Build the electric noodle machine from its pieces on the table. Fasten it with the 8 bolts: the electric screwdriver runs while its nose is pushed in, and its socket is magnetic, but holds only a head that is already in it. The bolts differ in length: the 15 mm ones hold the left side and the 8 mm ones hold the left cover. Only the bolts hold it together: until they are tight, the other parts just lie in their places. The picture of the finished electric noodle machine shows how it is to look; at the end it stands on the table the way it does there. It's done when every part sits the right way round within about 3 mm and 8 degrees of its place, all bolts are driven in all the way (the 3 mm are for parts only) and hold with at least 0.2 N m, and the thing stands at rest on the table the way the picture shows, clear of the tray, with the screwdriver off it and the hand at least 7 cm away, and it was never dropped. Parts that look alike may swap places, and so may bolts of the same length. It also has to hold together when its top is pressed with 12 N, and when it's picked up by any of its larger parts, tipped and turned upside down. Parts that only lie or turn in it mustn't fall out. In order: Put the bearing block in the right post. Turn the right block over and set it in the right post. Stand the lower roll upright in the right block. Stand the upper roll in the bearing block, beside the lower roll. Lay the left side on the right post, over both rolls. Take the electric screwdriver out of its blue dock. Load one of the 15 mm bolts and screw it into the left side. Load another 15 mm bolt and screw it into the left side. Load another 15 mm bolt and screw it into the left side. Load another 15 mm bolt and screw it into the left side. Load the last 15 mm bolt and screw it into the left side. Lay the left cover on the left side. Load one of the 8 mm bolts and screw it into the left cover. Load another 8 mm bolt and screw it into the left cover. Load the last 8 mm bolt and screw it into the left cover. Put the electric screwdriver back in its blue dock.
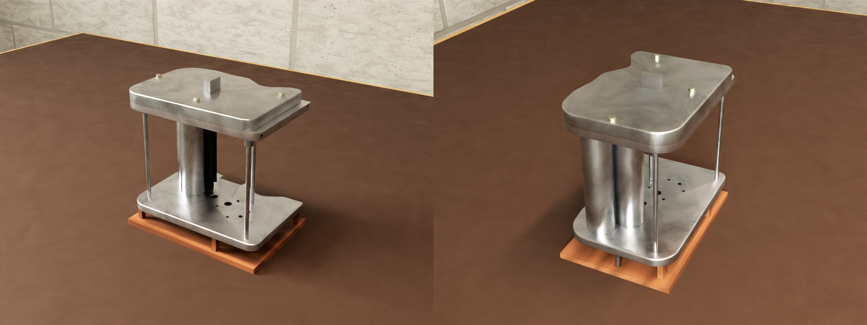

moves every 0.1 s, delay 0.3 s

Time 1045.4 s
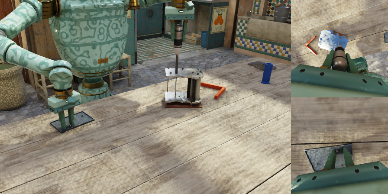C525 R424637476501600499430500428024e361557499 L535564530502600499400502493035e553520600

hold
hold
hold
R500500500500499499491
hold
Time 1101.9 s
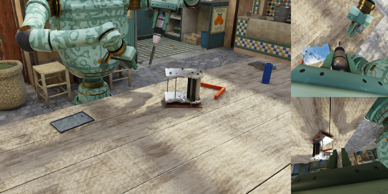C525 R487589519538573557417499556013e395554494 L522554535481593469406493534035e560527615

L545499482513484494500
L537499486510486494500
L527499490507490495500
L519499494505493496500
L514500496504495497500
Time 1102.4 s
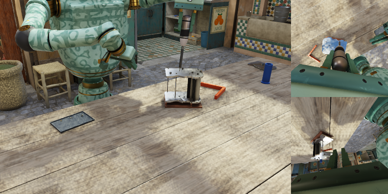C525 R487589519538573557417499556013e395554494 L545554526495599490400495506035e552518600

L511501496503495497500
L508503497502497498500
L504505499
L501505501
L499503502500499500500
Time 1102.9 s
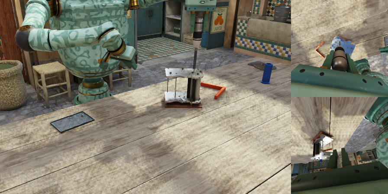C525 R487589519538573557417499556013e395554494 L554555522501600499400501494035e548516593

L499502501
L499500501
hold
hold
hold
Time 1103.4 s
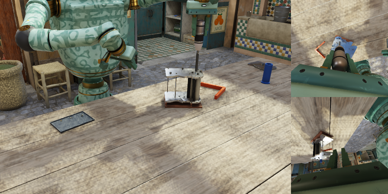C525 R487589519538573557417499556013e395554494 L555558522502600499400501493035e548518594

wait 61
L499499501
L500500501
L500501501
L500502501
L499502501
L499501501
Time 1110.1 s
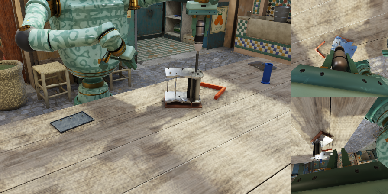C525 R487589519538573557417499556013e395554494 L555558523502600499400501493035e549518594

L499498501
hold
hold
hold
hold
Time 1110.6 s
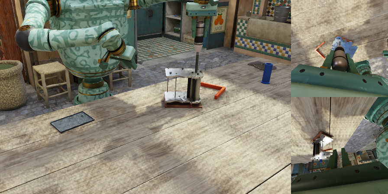C525 R487589519538573557417499556013e395554494 L555559523502600499400502493035e549518594

hold
hold
L500499500
hold
hold
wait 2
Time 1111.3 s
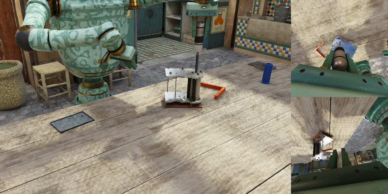C525 R487589519538573557417499556013e395554494 L555559523502600499400501493035e549518594

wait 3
L499498500
L499497500
hold
L500497501
hold
hold
L499498501
hold
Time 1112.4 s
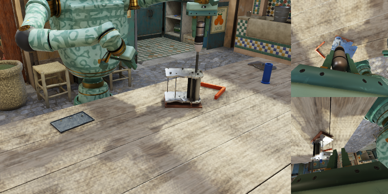C525 R487589519538573557417499556013e395554494 L555558522502600499400501493035e549518594

hold
hold
hold
hold
hold
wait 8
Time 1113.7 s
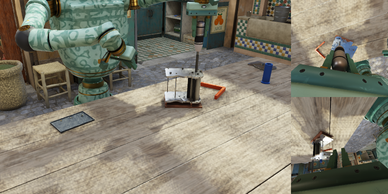C525 R487589519538573557417499556013e395554494 L555558522502600499400501493035e549518594

hold
hold
hold
hold
hold
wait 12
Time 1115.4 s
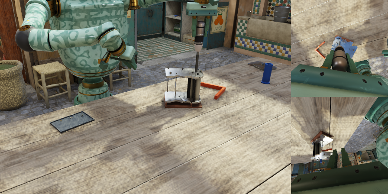C525 R487589519538573557417499556013e395554494 L555558522502600499400501493035e549518594

hold
hold
hold
hold
hold
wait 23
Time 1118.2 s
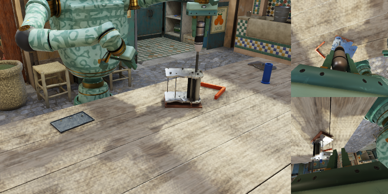C525 R487589519538573557417499556013e395554494 L555558523502600499400501493035e549518594

hold
L500498501
hold
L500500501
L500501501
L499501501
L499501501
L499502501
L499503501
L499503501
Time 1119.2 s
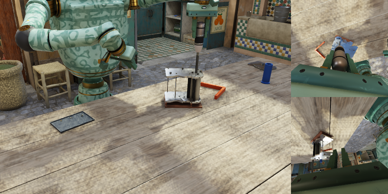C525 R487589519538573557417499556013e395554494 L555560523502600499400502493035e549519594

L499503501
hold
L499498501
hold
hold
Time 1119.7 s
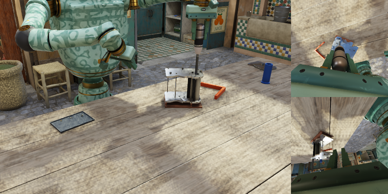C525 R487589519538573556417499556013e395554494 L555561523502600499400502493035e549520595

hold
hold
hold
hold
L500499501
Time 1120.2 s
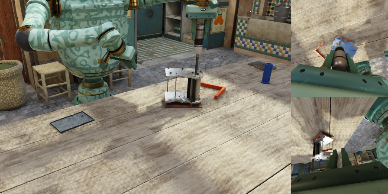C525 R487589519538573557417499556013e395554494 L555561523502600499400502493035e549520595

L500501501
L499504501
L499505501
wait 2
L500503500
hold
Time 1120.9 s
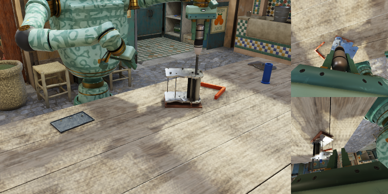C525 R487589519538573556417499556013e395554494 L555562523502600499400502493035e550520595

hold
L499503501
L499504501
hold
hold
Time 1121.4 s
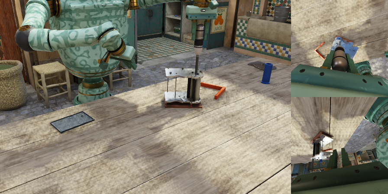C525 R487589519538573557417499556013e395554494 L555562523502600499400502493035e550520595

L500504500
hold
hold
hold
L500504501
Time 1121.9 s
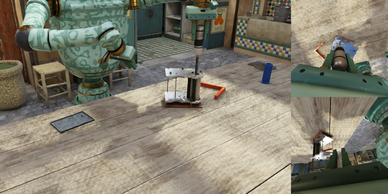C525 R487589519538573556417499556013e395554494 L555562523502600499400502493035e550521595

hold
hold
hold
hold
L500504500
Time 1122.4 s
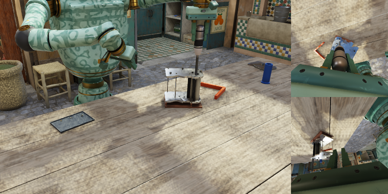C525 R487589519538573556417499556013e395554494 L555562523502600499400502493035e550521595

hold
hold
L499504501
hold
hold
